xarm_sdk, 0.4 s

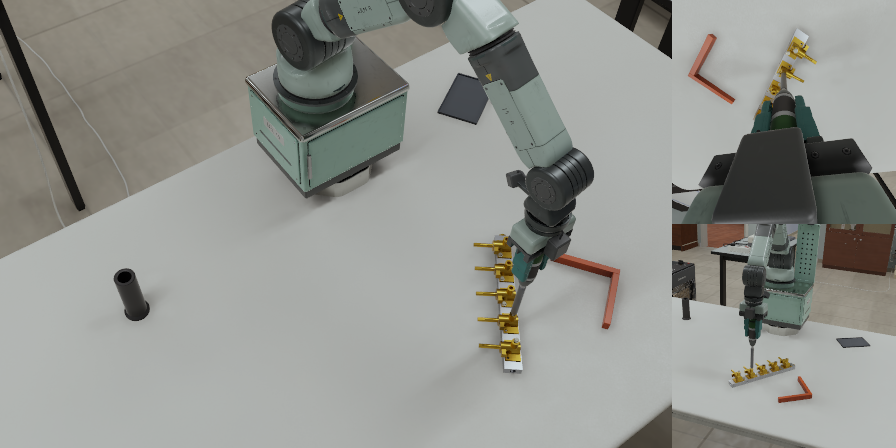R 536 39 205, 0 0 -100, 0 -100 0, 32. Camera 962 -648 1276, -50 35 -79, 57 82 0
arm.set_servo_cartesian([535.7, 39.0, 204.7, -180.0, 0.2, 0.0])
arm.set_gripper_position(286)

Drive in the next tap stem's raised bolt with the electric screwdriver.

arm.set_servo_cartesian([534.0, 38.6, 197.7, -180.0, 0.1, 0.0])
arm.set_gripper_position(199)
